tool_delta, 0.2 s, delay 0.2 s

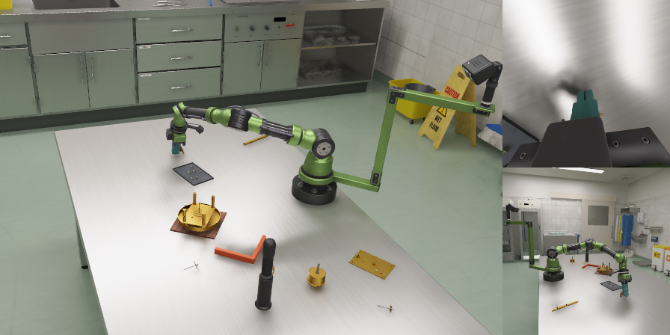R -247 1059 1963, -14 95 28, -30 -31 90, 1. Camera 1079, 3 50 87, 100 -7 0

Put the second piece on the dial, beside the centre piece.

R501499498500500500510
